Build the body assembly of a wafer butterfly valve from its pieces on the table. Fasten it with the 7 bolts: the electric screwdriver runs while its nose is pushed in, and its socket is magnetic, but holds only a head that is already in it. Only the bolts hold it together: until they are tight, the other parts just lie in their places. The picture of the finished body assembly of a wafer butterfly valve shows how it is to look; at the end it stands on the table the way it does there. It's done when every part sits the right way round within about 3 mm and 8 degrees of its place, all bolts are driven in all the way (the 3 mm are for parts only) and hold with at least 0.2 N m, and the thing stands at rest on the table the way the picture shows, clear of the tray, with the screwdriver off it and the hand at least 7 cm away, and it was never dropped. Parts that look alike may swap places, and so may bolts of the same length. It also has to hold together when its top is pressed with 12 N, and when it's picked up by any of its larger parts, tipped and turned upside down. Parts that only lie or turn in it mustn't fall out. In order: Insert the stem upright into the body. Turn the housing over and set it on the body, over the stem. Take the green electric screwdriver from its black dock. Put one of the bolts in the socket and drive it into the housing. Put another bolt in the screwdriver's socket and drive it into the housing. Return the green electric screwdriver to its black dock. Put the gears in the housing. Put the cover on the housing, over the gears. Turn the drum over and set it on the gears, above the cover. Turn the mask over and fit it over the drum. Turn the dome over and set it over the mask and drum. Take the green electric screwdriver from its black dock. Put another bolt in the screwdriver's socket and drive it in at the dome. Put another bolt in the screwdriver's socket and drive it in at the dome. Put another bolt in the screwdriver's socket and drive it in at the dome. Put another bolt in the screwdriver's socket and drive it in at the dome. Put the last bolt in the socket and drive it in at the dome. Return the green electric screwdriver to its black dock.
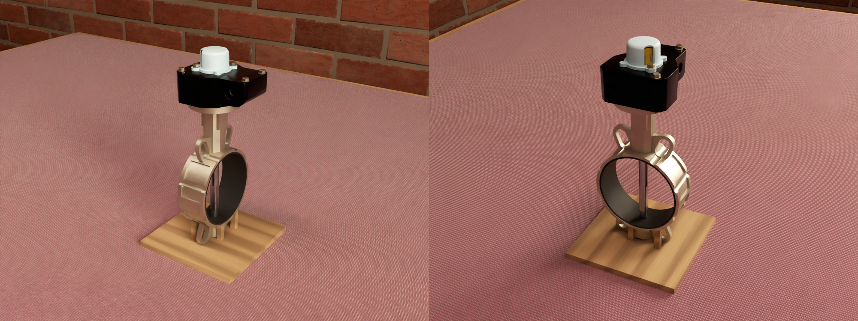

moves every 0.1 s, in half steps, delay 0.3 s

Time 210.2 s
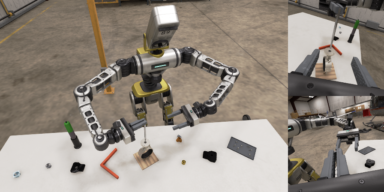C541 R497655384586500551551499414005e417642418 L528672395406527477476500597070e623647464

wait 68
R500502500
hold
R500504500
R500508500
R500510500
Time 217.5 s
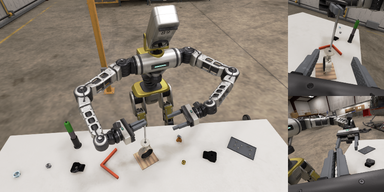C541 R497656384586500551551499414005e417642418 L528672395406527477476500597070e623647464

R500508500
R498508501
R498510501
R500510500
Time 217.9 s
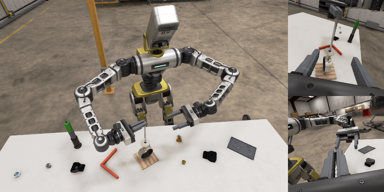C541 R497657384586500551551499414005e417643418 L528672395406527477476500597070e623647464

R500508500
R501508502
R500510500
R500510500
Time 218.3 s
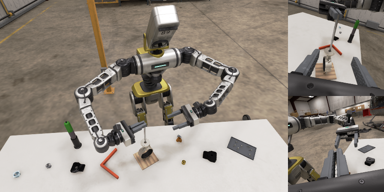C541 R497660384586500551551499414005e418644418 L528672395406527477476500597070e623647464

R500508500
R500508500
R500510500
R500510500
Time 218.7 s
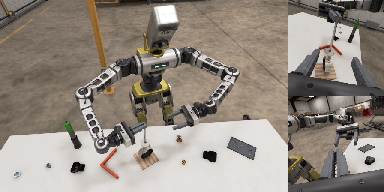C541 R497662384586500551551499414005e418645418 L528672395406527477476500597070e623647464

R500508500
R500508500
R500508500
R500508500
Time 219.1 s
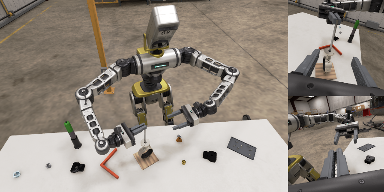C541 R497664384586500551551499414005e418645418 L528672395406527477476500597070e623647464

R501506502
R501504502
hold
R500500500502500499500
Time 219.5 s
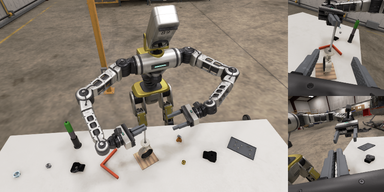C541 R497665384586500551551499414005e419646418 L528672395406527477476500597070e623647464

hold
hold
hold
R501500502
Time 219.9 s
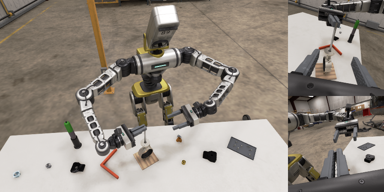C541 R497666384586500551551499414005e419646418 L528672395406527477476500597070e623647464

R501512502
R500526500
R500536500
R501540502
R501542502
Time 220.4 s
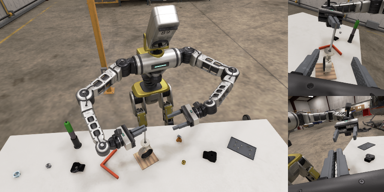C541 R497669384586500551551499414006e419647417 L528672395406527477476500597070e623647464

R500554500e516514491
R500550497
R500544500
R500540500
